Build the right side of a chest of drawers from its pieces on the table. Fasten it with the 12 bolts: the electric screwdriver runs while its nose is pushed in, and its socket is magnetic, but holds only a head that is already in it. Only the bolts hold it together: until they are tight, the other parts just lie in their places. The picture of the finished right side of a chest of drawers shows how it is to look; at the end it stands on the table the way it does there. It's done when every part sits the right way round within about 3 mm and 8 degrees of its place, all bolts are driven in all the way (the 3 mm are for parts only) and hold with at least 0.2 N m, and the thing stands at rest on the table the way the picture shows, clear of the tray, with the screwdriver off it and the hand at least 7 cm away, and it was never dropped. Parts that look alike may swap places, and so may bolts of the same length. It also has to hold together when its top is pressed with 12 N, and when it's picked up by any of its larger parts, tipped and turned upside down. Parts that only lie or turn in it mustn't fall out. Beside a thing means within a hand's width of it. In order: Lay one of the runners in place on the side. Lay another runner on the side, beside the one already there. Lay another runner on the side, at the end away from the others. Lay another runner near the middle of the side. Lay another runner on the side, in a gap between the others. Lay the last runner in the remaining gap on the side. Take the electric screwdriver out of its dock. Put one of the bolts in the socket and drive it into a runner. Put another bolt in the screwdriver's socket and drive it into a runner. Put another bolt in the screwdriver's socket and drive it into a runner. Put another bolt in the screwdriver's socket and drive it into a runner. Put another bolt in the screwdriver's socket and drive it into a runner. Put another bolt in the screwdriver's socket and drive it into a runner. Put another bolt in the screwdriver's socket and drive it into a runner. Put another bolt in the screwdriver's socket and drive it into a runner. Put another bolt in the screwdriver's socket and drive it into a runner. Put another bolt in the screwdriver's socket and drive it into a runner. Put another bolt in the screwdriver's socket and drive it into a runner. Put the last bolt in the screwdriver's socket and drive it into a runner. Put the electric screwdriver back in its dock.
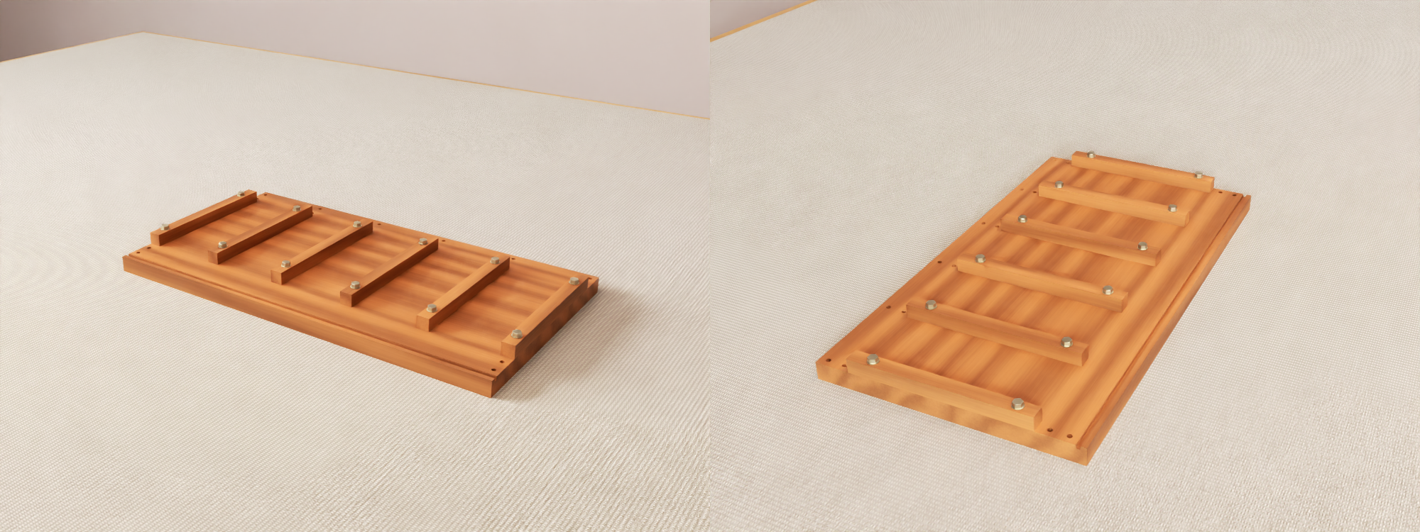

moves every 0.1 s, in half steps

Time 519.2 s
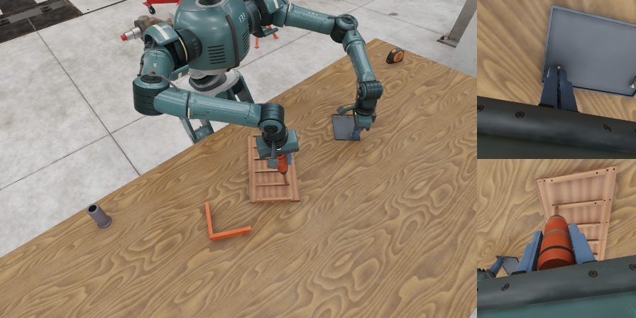C550 R518675389517598514402517495036e436607394 L598713450498600499511501599002e588638522

R477506481517500478500
R479504485516500481500
R482498485514500484500 L499502498
R487482489508500490500 L500496500
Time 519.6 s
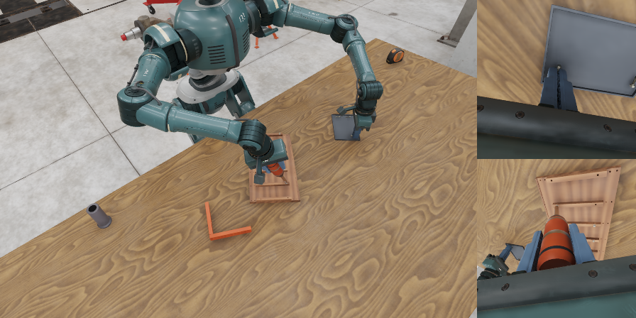C550 R514676386529592525405531498036e425613392 L598713450498600499511501599002e588638522

R491468494 L498488501
R502454508501500497500 L495472499498498501500
R510446524 L489458497496494505500
R519446547502500499500 L477454497491488512500
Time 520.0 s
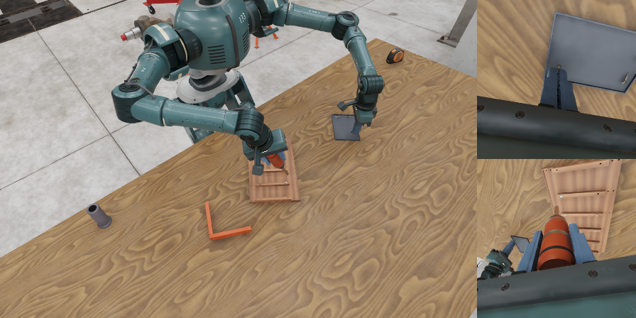C550 R515666389531592526405532498036e423610392 L597706450495600497508504600002e589635523

R529450567503500498500e513468506 L464460498488480519500
R534452580 L446470496484474528500
R535454584502500496500 L431480495482468536500
R537454588 L427484495481464542500
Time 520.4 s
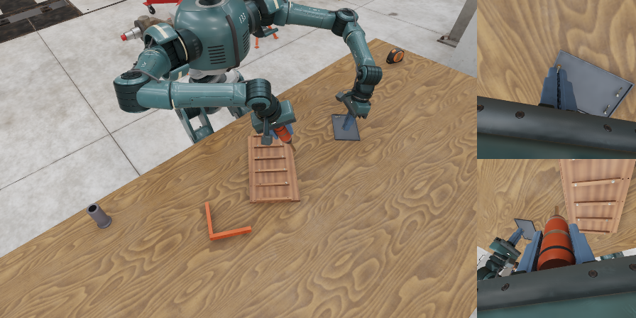C550 R522656406533590527406534499036e427603394 L584700448475595481485515598002e590636531

R536456586503500498500 L426482494481466542500
R536460583e536466513 L426482494485468544500
R537464580502500496500 L423482493488468545500
R534480568 L427482495489470547500
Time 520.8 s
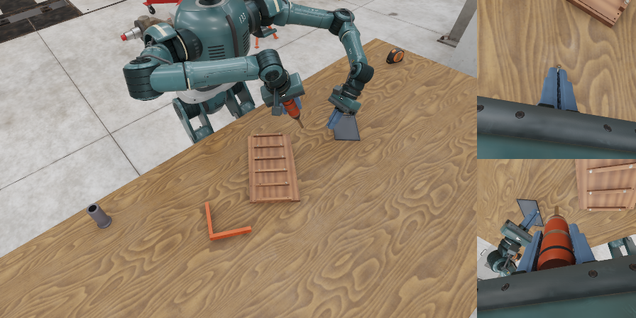C550 R530648424534590528407536499036e434597396 L567696447453580463456516588002e590640540

R533494555 L428480497491472547500
R526508536502500499500 L434482496493476546500
R518516522 L441484496494480541500
R509518511 L457490495497486530500
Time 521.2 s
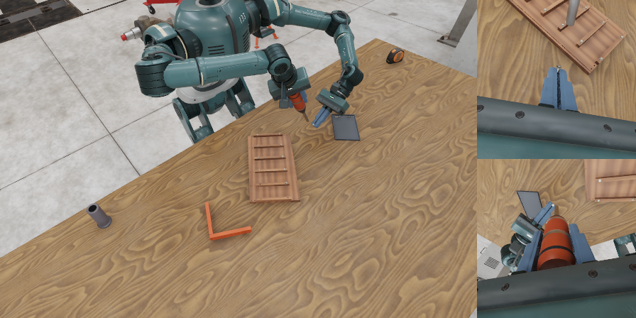C550 R535651432534589529407536499036e441596398 L553692446438561450438502579002e589644547

R504514507 L473494498499492517500
L487496498499496510500
R500500500 L497498499
R500498500
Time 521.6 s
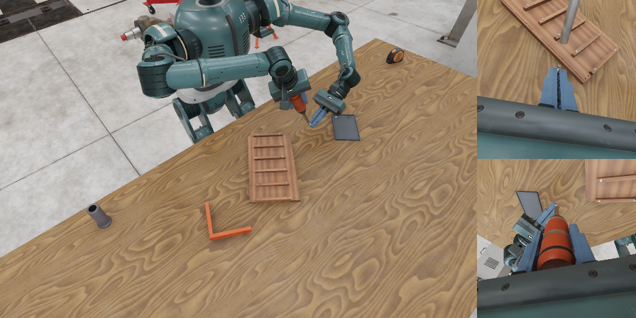C550 R535652432534589529407536499036e442597398 L550691445436556448436499577002e588646548

hold
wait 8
L498498501
L496496498
L494490494
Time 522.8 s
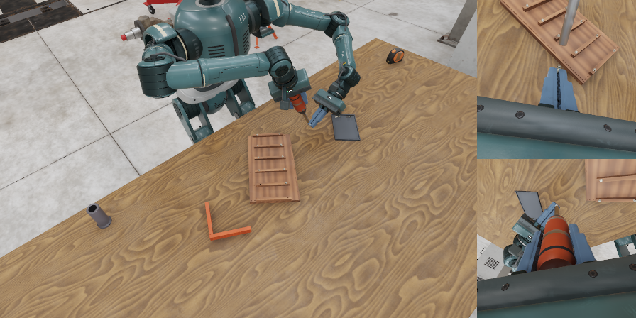C550 R535652432534589529407536499036e442597398 L550691445436556448436499577002e588646547

L493484492e505488492
L492482491
L491482489
L492482491
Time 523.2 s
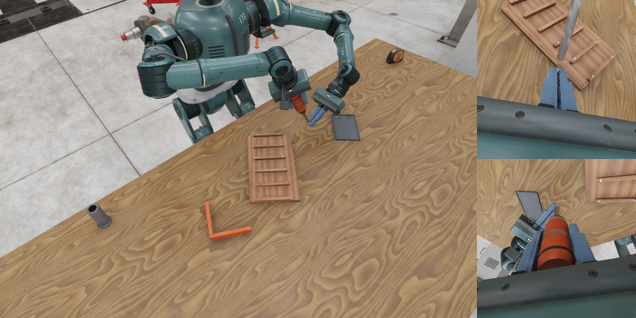C550 R535652432534589529407536499036e442597398 L548687443436556448436499577002e589644546

L496484493
L497488495
L497492495
L496494498
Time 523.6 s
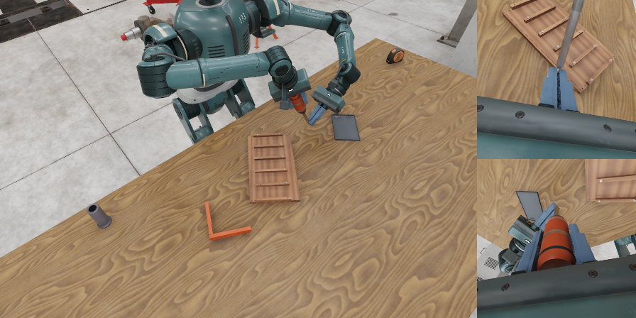C550 R535652432534589529407536499036e442597398 L548685442436557448436499577002e589643545

L496494498
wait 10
L497498499
L496498500
L496500500
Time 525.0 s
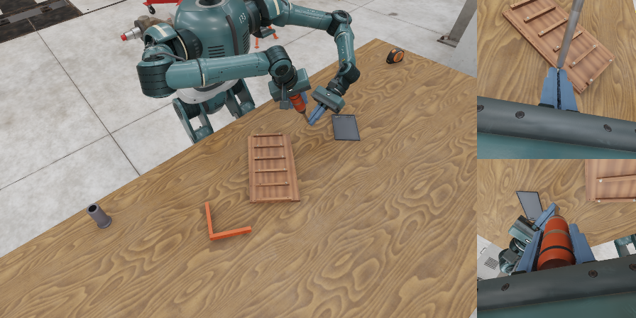C550 R535652432534589529407536499036e442597398 L547685442436557448436499577002e589643544

L496500500
hold
L496498500
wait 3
L499498498
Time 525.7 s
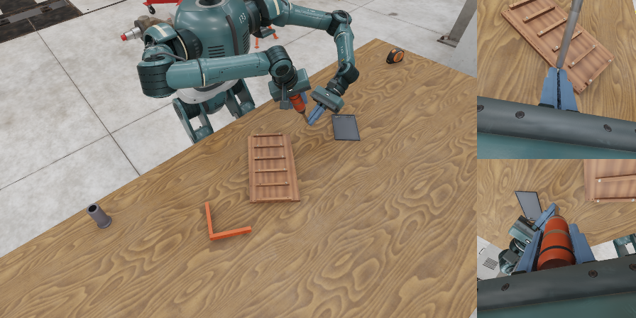C550 R535652432533590529406535499036e442597398 L547685442436557448436499577002e589643545

L501496497
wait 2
L499498498
hold
L500498500
hold
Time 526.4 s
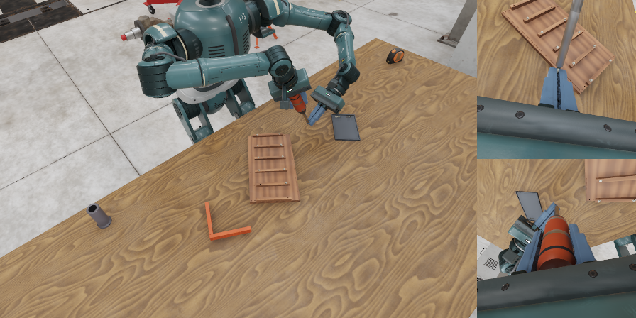C550 R535652432534589529407536499036e442597398 L547685442436557448436499577002e589643544

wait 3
L499498498
hold
R501500502499496498500
R501500502497490495500
R501500502493480492500e502502499
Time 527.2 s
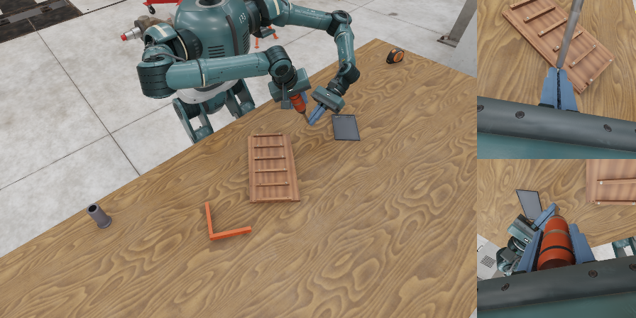C550 R535652432535589528408538494036e442597398 L547685442436557448436499577002e589643544

R501500502486462488500
R502500503480448482500
R501502502475436478500
R501500502472430477500
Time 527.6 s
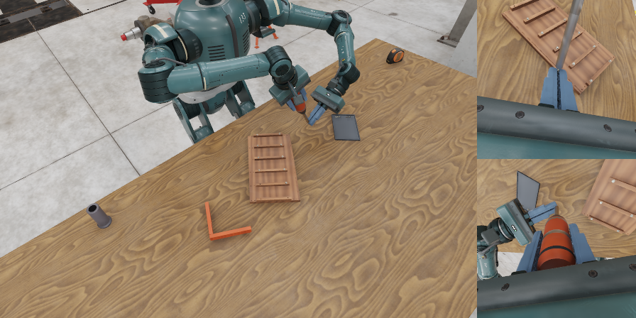C550 R535652432535590527425544451036e442600397 L547685442436557448436499577002e589643544

R501498502471428475500e502516496
R501498502472430477500
R501498502476438480500 L499498503
R501498502481450484500
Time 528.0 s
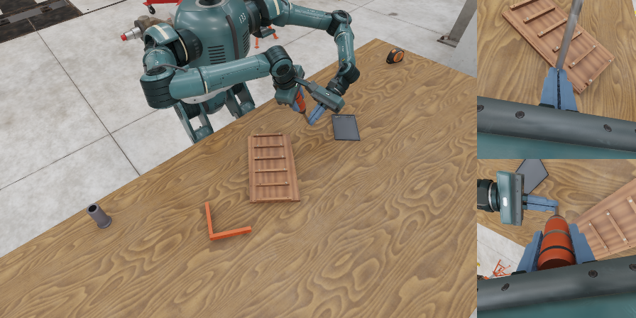C550 R535652432536589527464540415036e443603396 L547685442436557448436499577001e589643545

R500500500486464488500 L500500500
R500500500490480492500
hold
R500500500500498500500
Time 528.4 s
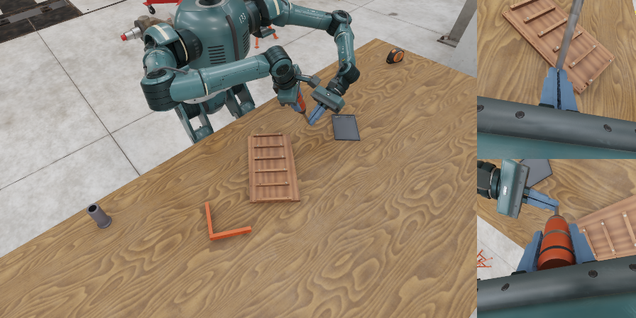C550 R535652432537589526478536409036e443605395 L547685442436557448436499577002e589643545

hold
hold
hold
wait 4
L497500499500500500515
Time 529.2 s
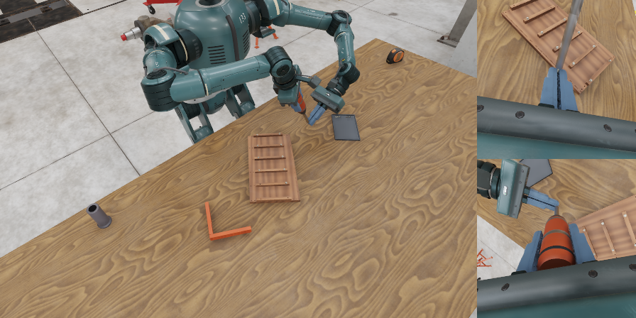C550 R536652432536589527478536409036e443605395 L547685442436557448436499577002e589643545

hold
hold
hold
L501500502
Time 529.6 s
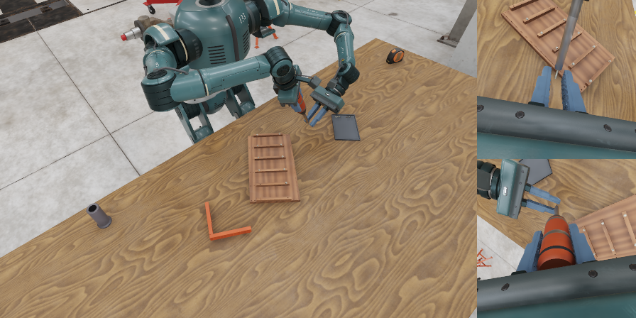C550 R536652432536589527478536409036e443605395 L547685442436557448436499577017e589643544

L505498504
L510494508
L520490514
L529486520503498501500
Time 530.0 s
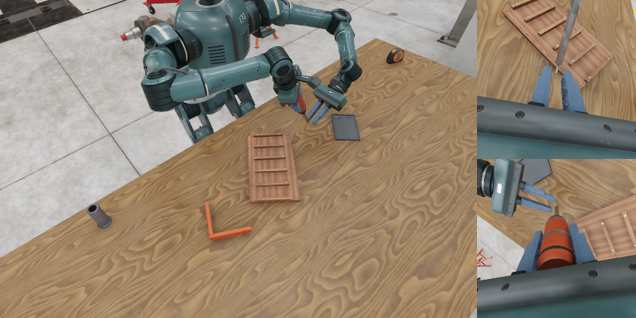C550 R536652432536589527478536409036e443605395 L550683444436557448436499577017e589642546

L533490524510492501500
L534494526518486503500
R495498496501504502500 L533502527529480506500
R488498488500508504500 L530508526537472508500
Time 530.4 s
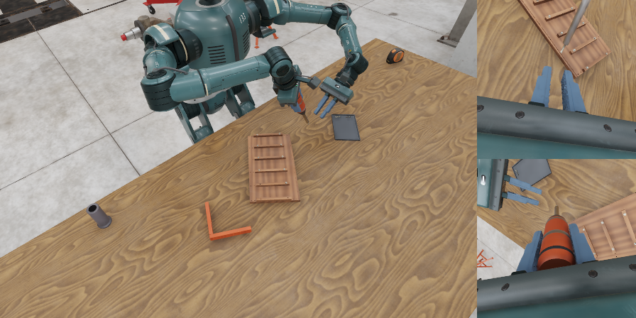C550 R535652432536590526476536410036e443605395 L557683450441563450427484567017e589639551

R478502476502518511500 L529514525540466508500
R467506464504530518500e479482501 L531516523542464507500
R458508453503540524500 L532516522542464507500
R451510446502546527500 L530514522541462506500
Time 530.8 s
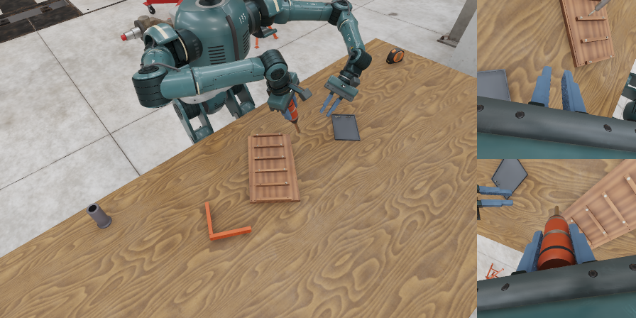C550 R527654423528594520450532420036e438602395 L564686455449575457415463536017e590635552

R449510442501550528500 L529512520538460505500
R449510440499552526500 L529512520537458503500
R449510440497552525500 L530512522537456503500
R449512440496552524500e479482504 L530510522536456502500
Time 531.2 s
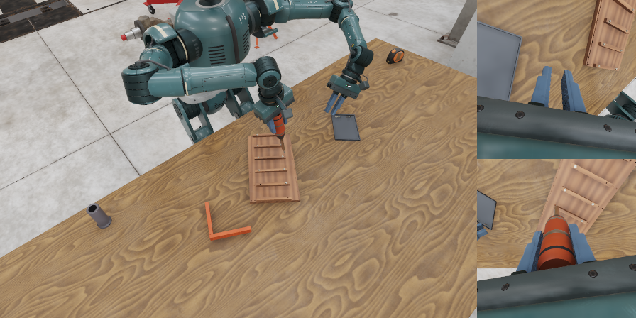C550 R516657410514598511418518446036e433599395 L570689460460584465410456496017e590633553

R449512440495552522500 L532512522535454500500
R449510440494552520500 L531516523532454499500e502484499
R451516443493550519500 L530516522531452500500
R457522452492544517500 L531512521529452498500
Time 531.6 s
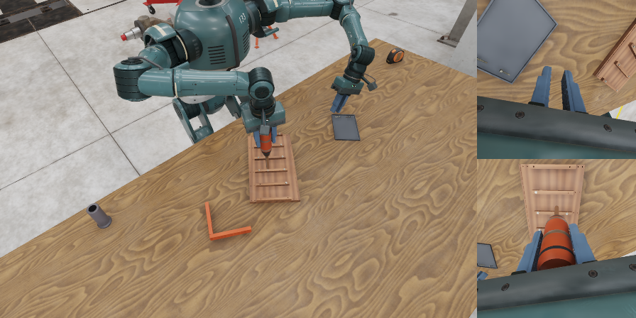C550 R505661397502600502402503480036e428597396 L577692465471592473419461456017e591630553

R468526466494532513500 L530512519528452497500
R479524477495520508500 L529514517527452495500
R489520490498510504500 L531512516526450493500
R496516498498504501500 L531512521524448493500
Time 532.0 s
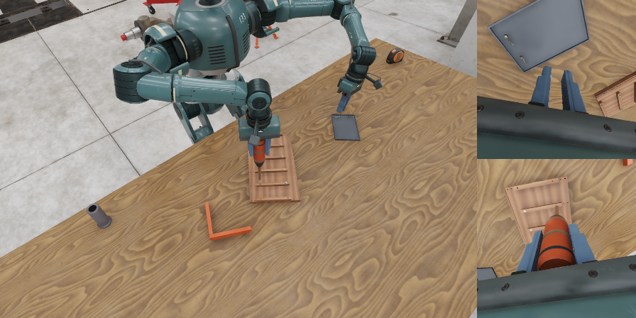C550 R501666393497600500400497494036e427598395 L584695468482597484441477423017e591629551

L531512523523448491500
R501500502 L531512523520450490500
L531510523519450489500
L531512528518448487500
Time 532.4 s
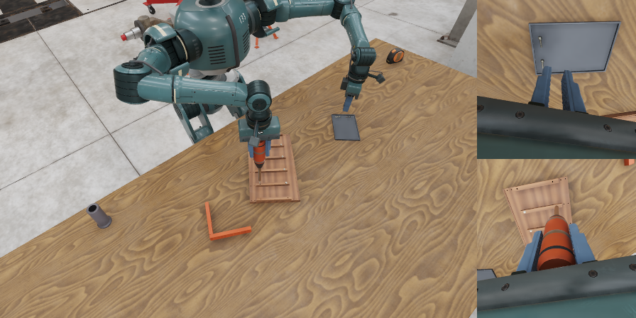C550 R501667393497600499400497494036e428598395 L591697474494600494474493404017e591628551

L526516524514454489500
L523522519511462491500
L516528511508474493500e500500493
L509534506504484495500
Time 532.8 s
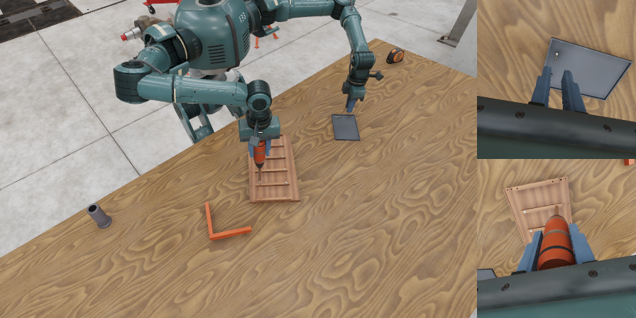C550 R502667393497600499400497494036e428598395 L595702477501600501499501400017e591628551

R500498500 L503530505502492496500
L501520502
L500508500
hold
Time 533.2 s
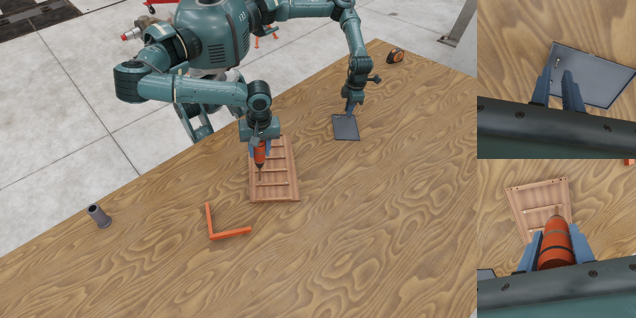C550 R501667393497600499400497494036e428598395 L596706478502600502501502400017e591629550

hold
L500500500
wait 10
R501500502
R501502502
R501504502
R499506503
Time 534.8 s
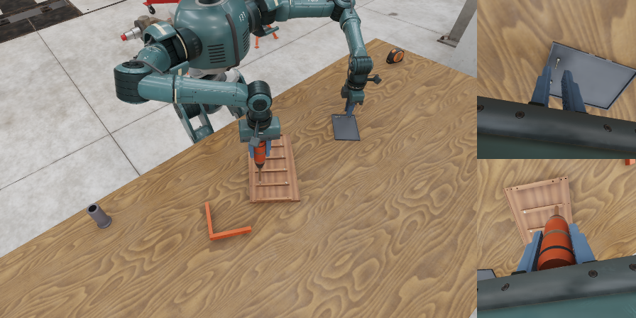C550 R502668393497600499400497494036e428598395 L596706478502600502501502400017e591630550

R500508504
R500508504
R502506503
hold
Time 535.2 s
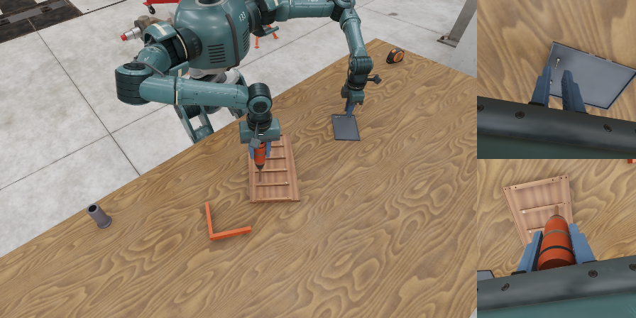C550 R502670394497600499400497494036e428599395 L596706478502600502501502400017e591630550

R499500503
R499500503
hold
R500500500
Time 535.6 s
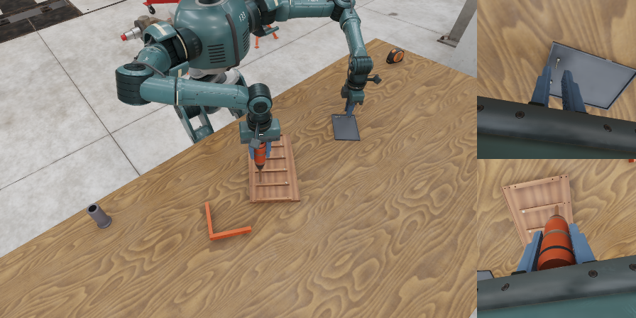C550 R502670394497600499400497494036e429599395 L596706478502600502501502400017e591630550

R500502500
hold
R499502498
R497504499
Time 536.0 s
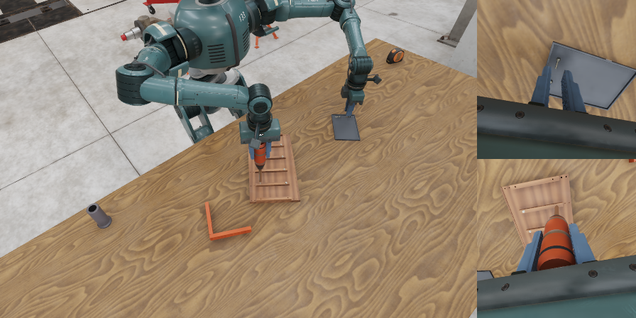C550 R502670394497600499400497494036e429599395 L596706478502600502501502400017e591630550

R500498500
R500498500
hold
hold
